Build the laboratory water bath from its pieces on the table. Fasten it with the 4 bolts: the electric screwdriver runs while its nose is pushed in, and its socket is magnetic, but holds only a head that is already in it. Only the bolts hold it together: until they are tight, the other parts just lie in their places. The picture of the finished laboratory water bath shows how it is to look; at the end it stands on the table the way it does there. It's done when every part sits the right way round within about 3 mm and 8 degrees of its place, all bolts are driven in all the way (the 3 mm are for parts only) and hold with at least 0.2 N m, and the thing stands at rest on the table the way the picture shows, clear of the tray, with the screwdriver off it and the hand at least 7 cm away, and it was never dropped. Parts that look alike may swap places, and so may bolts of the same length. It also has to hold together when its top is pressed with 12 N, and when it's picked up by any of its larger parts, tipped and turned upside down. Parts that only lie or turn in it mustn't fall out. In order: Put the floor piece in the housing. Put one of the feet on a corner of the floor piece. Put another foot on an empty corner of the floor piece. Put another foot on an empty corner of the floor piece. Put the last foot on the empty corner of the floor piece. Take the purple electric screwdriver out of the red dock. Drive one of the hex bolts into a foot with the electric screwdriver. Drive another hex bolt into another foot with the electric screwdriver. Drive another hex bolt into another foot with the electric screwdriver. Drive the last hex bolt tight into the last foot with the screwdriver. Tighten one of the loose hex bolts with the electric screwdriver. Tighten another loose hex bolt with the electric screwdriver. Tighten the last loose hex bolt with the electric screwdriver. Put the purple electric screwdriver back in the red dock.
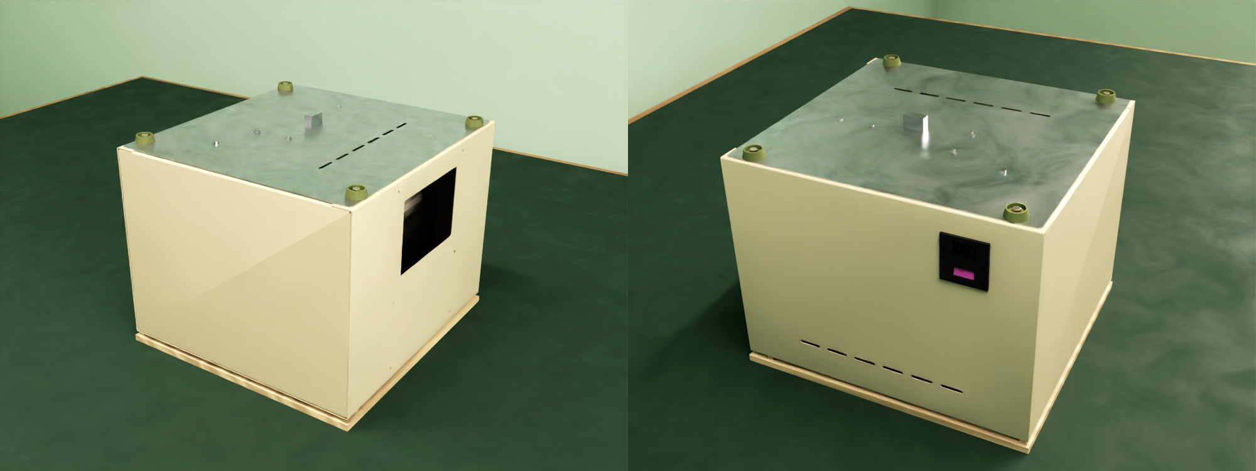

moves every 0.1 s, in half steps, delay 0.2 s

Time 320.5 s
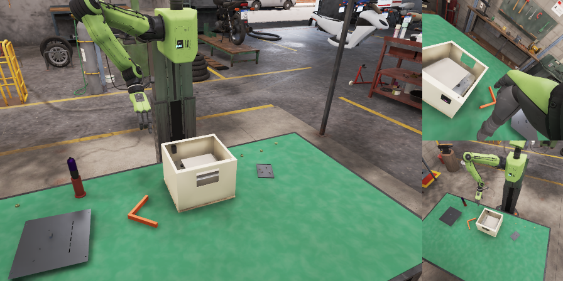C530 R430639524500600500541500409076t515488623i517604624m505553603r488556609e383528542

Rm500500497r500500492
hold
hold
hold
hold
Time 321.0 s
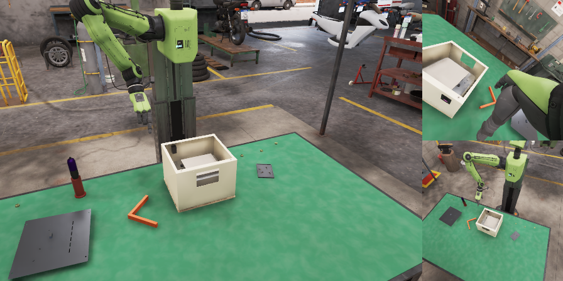C530 R430639524500600500541500409072t515488623i515605624m506544575r490541566e383528542

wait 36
R493498493501502493500t500508501i500487501
R483498480507506479500t500512501i500484500
R475498472509508469500t500513501i500486496
R472498471506506463500t500511497i500487485
R478498474503506463500t500511491i501488484
R482498476499506465500t500513483i501490488
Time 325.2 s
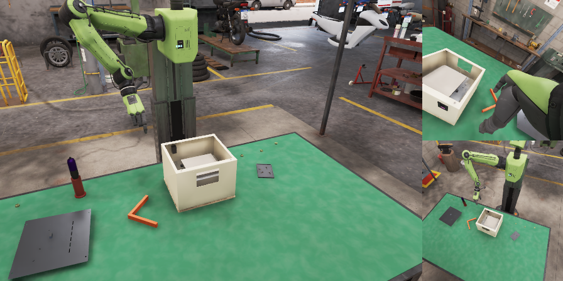C530 R427638520517598505537498407050t515501624i515587622m506544575r490541566e367534550

R485498476496504465500i501492496
R482500476493504465500t501511491i501496499
R480502477490504465500t499501500
R483504480488504465500t500507498i501492497m500500497r500500498
R486504480486504466500t501513496i502485495r500500497
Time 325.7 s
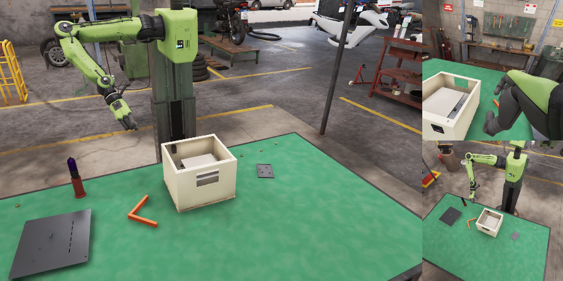C530 R423638513549587501530484406024t516519607i517572607m506544575r490541566e345557571

R490506479485504467500t502518493i503483493m500500497r500500497
R493508479483506469500t502512496i502491497m500500497r500500497
R493510479482506467500t500493502i498512505m500500502r500499502
R495510480480506469500m500499503
R500514480479508470500r500500503
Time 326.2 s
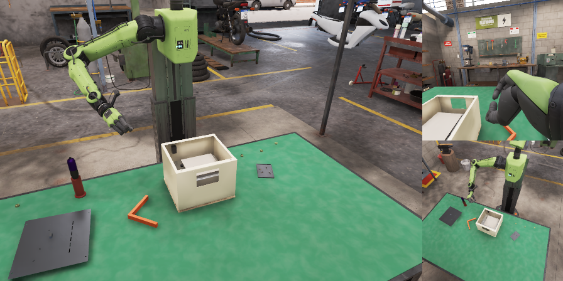C530 R420639506575564486517461410003t517533603i519559603m506544571r490540563e344591591

R504512484482508479500t500496501m500500502
hold
hold
R500500500501500499500
hold
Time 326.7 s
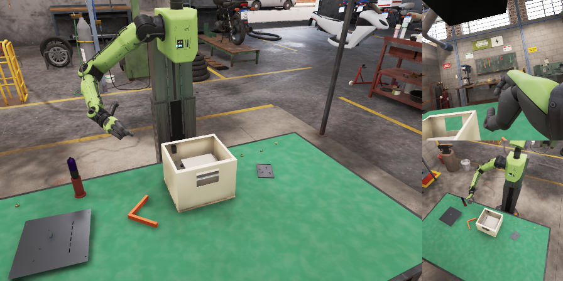C530 R421640503583550476506448415018t517523606i517570608m506543574r490540566e351606596

hold
hold
B500500501
R503498500 B500500506
R508496503499498501500 B500500513
R517492506 B500500520
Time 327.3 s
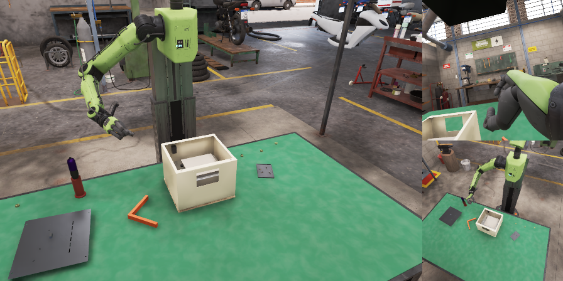C530 R421640503584549476506449414019t517523606i517570608m506544575r490540566e352606596

R521492507499498499500 B500500526
R521490507499498499500 B500500533
R520490509 B500500540
R518490510500498500500 B500500546
R517490511499498499500 B500500551
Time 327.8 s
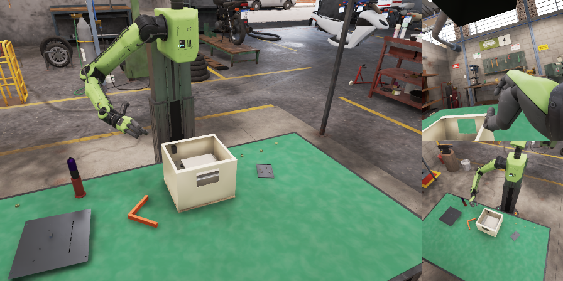C530 R439638503586549484515447416019t517523606i517570608m506544575r490540566e356606589

R515490510 B500500557
R513492510499498501500 B500500561
R511492511 B500500566
R510492510499498499500 B500500570
R508492509 B500500574
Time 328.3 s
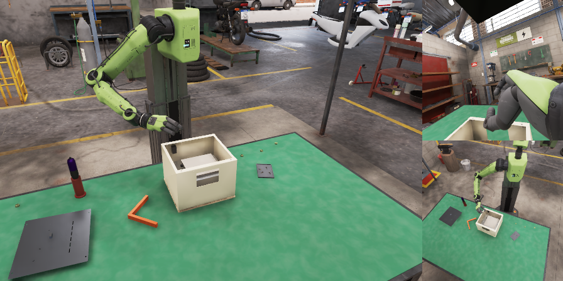C530 R477635508587549506535446423019t517523606i517570608m506544575r490540566e374607568

R507492510500498500500 B500500577
R506494509500498500500 B500500579
R504496507 B500500581
R503496506 B500500582
R503498506 B500500583
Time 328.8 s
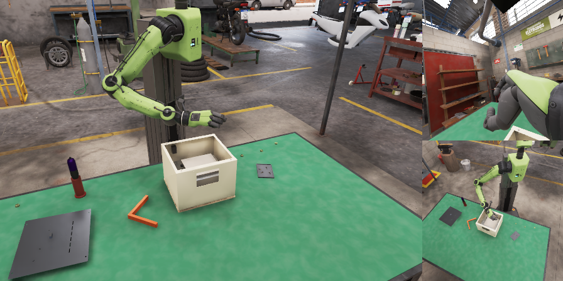C530 R514634522583548530554446436019t517523606i517570608m506544575r490540566e394607552

R501498504500498500500 B500500584
R501498504 B500500584
B500500583
R500500500 B500500581
B500500579
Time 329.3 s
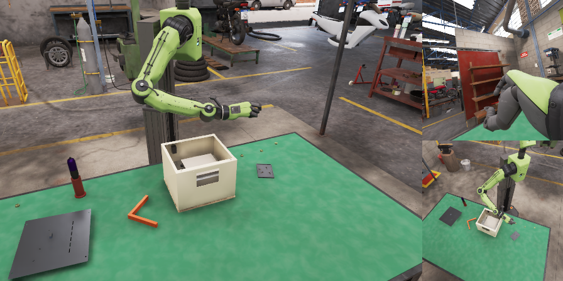C530 R550633550569548555572446457019t517523606i517570608m506544575r490540566e427607539

R500502497 B500500577
R500502494500502500500 B500500574
R501504493 B500500570
R503506492 B500500565
R503506489 B500500561
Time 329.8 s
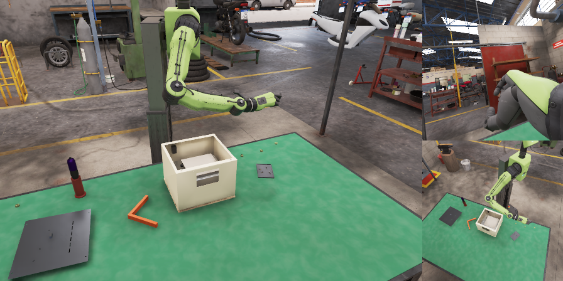C530 R576634585549548573582446481019t517523606i517570608m506544575r490540566e465607538

R503506489499502501500 B500500556
R503506489 B500500550
R503508486 B500500544
R504508484501502501500 B500500539
R504508484 B500500532
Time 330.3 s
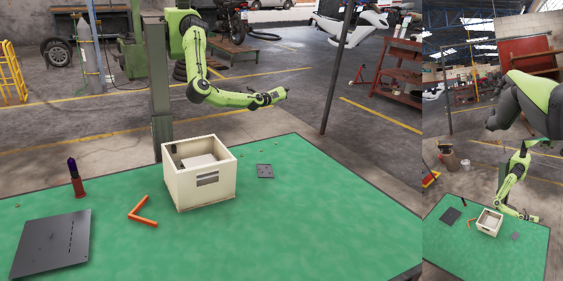C530 R587636609533548581584446498019t517523606i517570608m506544575r490540566e488607543

R506510483499502501500 B500500525
R507510482499504501500 B500500518
R507510482 B500500512
R506510480 B500500506
R506510480499500501500 B497500501
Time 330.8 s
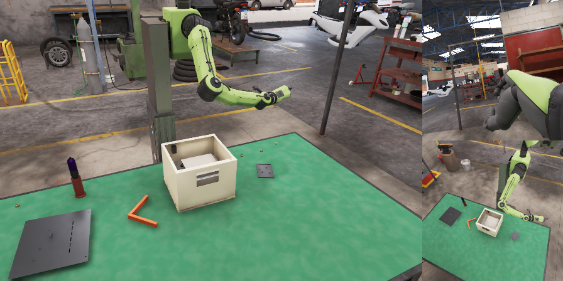C530 R592638617527549583585447503019t517523606i517570608m506544575r490540566e497606547

R506508483 B492500500
R503506489 B485500499
R500502494500502500500 B478500499
B472500500
R494496500500500500500 B466500500
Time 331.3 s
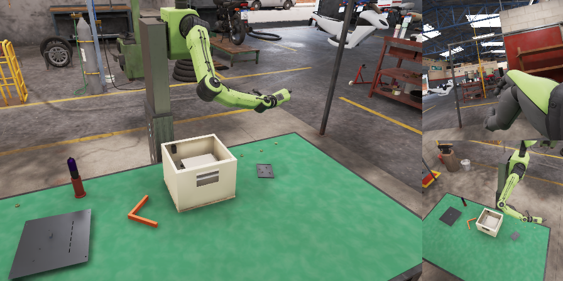C530 R590641612526550583586448504019t517523606i517570608m506544575r490540566e495606546

B460500500
B455500500
B450500500
B445500500
B441500501
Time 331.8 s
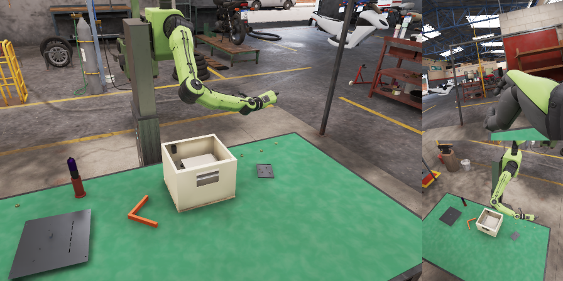C530 R570640604527550583586449503019t517523606i517570608m506544575r490540566e477606538

B437500501
B434500500
B432500500
B430500501
R500500500 B428500501
